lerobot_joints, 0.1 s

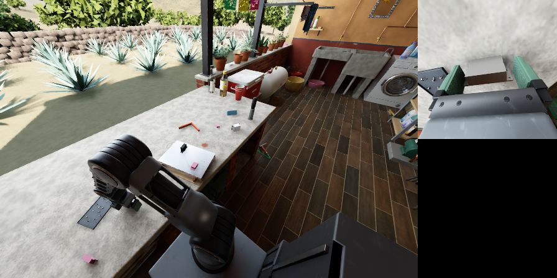R joints -18 40 106 -8 34 93, 487 127 32, 2 -7 -100, -93 -38 1, 94. Torso joints 458. Base. Head -50 42. Camera -6 102 733, 48 -57 -67, -77 -64 0
{"j1.pos": -18.4, "j2.pos": 39.9, "j3.pos": 106.2, "j4.pos": -7.9, "j5.pos": 34.3, "j6.pos": 92.6, "grip.pos": 100, "t1.pos": 457.9, "forward.pos": 0.0, "left.pos": 0.0, "turn_left.pos": 0.0, "pan.pos": -50.1, "tilt.pos": 42.0}

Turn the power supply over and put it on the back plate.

{"j1.pos": -11.9, "j2.pos": 40.9, "j3.pos": 104.5, "j4.pos": 15.7, "j5.pos": 37.6, "j6.pos": 66.7, "grip.pos": 100, "t1.pos": 457.9, "forward.pos": 0.0, "left.pos": 0.0, "turn_left.pos": 0.0, "pan.pos": -49.9, "tilt.pos": 42.1}
